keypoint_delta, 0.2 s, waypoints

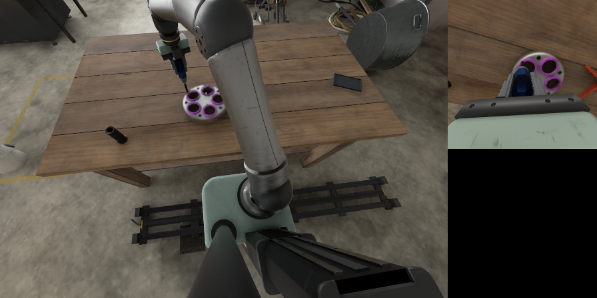R -190 457 584, 1 100 0, 88 -1 47, 33. Base. Camera 630, 0 91 40, 100 0 0

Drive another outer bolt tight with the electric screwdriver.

R500510500509500505491500495 B500500500
